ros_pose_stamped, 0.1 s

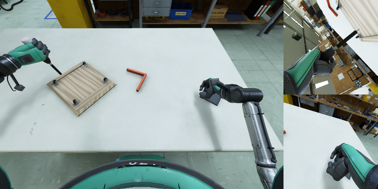R 449 -291 60, 13 32 -94, 96 -29 3, 2, tips 17 35 106, 18 60 108, 7 44 74, -10 40 66, -22 39 59. L 595 452 224, 98 17 -8, -17 98 4, 0, tips 35 -64 102, 20 -38 67, 5 -36 67, -9 -33 63, -22 -32 60. Base. Head 0 52. Camera 111 0 563, 54 0 -84, 0 -100 0
right_pose: {position: {x: 0.4493, y: -0.2915, z: 0.0599}, orientation: {x: -0.790, y: -0.587, z: -0.150, w: 0.091}}
right_gripper: {position: 0.0020}
right_thumb: {thumb_x: 0.0174, thumb_y: 0.0346, thumb_z: 0.1062}
right_index: {index_x: 0.0184, index_y: 0.0596, index_z: 0.1078}
right_middle: {middle_x: 0.0066, middle_y: 0.0436, middle_z: 0.0742}
right_ring: {ring_x: -0.0102, ring_y: 0.0401, ring_z: 0.0657}
right_little: {little_x: -0.0216, little_y: 0.0392, little_z: 0.0594}
left_pose: {position: {x: 0.5953, y: 0.4517, z: 0.2240}, orientation: {x: -0.048, y: 0.735, z: 0.074, w: 0.673}}
left_gripper: {position: 0.0000}
left_thumb: {thumb_x: 0.0346, thumb_y: -0.0640, thumb_z: 0.1023}
left_index: {index_x: 0.0200, index_y: -0.0382, index_z: 0.0668}
left_middle: {middle_x: 0.0054, middle_y: -0.0364, middle_z: 0.0671}
left_ring: {ring_x: -0.0092, ring_y: -0.0331, ring_z: 0.0626}
left_little: {little_x: -0.0220, little_y: -0.0316, little_z: 0.0600}
base: {forward: 0.0000, left: 0.0000, turn_left: 0.000}
head: {pan: 0.001, tilt: 0.908}

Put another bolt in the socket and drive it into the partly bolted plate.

right_pose: {position: {x: 0.4502, y: -0.3053, z: 0.0530}, orientation: {x: -0.802, y: -0.581, z: -0.123, w: 0.067}}
right_gripper: {position: 0.0021}
right_thumb: {thumb_x: 0.0174, thumb_y: 0.0350, thumb_z: 0.1062}
right_index: {index_x: 0.0184, index_y: 0.0597, index_z: 0.1078}
right_middle: {middle_x: 0.0065, middle_y: 0.0436, middle_z: 0.0743}
right_ring: {ring_x: -0.0101, ring_y: 0.0403, ring_z: 0.0656}
right_little: {little_x: -0.0214, little_y: 0.0391, little_z: 0.0594}
left_pose: {position: {x: 0.6049, y: 0.4986, z: 0.2161}, orientation: {x: -0.048, y: 0.739, z: 0.116, w: 0.662}}
left_thumb: {thumb_x: 0.0345, thumb_y: -0.0656, thumb_z: 0.1023}
left_index: {index_x: 0.0206, index_y: -0.0461, index_z: 0.0559}
left_middle: {middle_x: 0.0052, middle_y: -0.0449, middle_z: 0.0610}
left_ring: {ring_x: -0.0107, ring_y: -0.0421, ring_z: 0.0564}
left_little: {little_x: -0.0223, little_y: -0.0415, little_z: 0.0480}
base: {forward: 0.0000, left: 0.0001, turn_left: 0.000}
head: {pan: 0.003, tilt: 0.908}
